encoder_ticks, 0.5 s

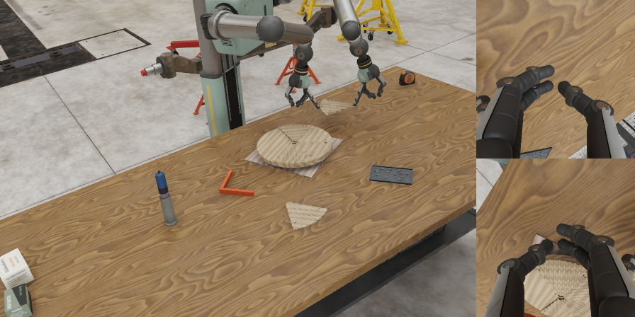R joints 99 22 -114 120 -73 7 156, 364 -104 862, -17 -9 -98, 86 48 -19, 5, tips 0 -13 145, 23 11 147, 0 10 147, -23 98 133. L joints 103 1 -128 72 -61 4 13, 668 70 877, 29 17 -94, 81 48 34, 5, tips 0 12 145, 23 -11 147, 0 -11 146, -23 -98 134. Torso joints 722. Base. Camera 1277 -1770 1801, -51 67 -53, 83 55 -11
3175,2294,752,3411,1223,2126,3827,5,0,-13,145,23,11,147,0,10,147,-23,98,133,3223,2054,586,2865,1349,2098,2199,5,0,12,145,23,-11,147,0,-11,146,-23,-98,134,722,0,0,2048

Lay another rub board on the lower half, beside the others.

3177,2293,753,3409,1224,2122,3822,6,0,-12,145,23,11,146,0,11,146,-23,113,116,3224,2056,588,2869,1352,2104,2193,6,0,13,145,23,-11,147,0,-11,146,-23,-113,115,722,-16,11,1855
